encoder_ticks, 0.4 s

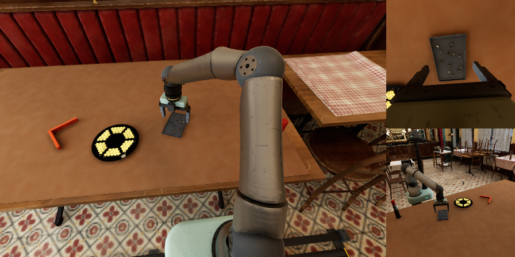R joints 14 46 45 91 -36 58 -115, 583 156 54, 0 0 -100, -39 -92 0, 110. Torso joints 405. Base. Camera 9 141 652, 63 -7 -77, -12 -99 0
2204,2569,2554,3089,1638,2708,737,110,405,0,0,2048

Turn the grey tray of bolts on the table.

2191,2587,2538,3097,1620,2685,747,110,405,0,0,2048
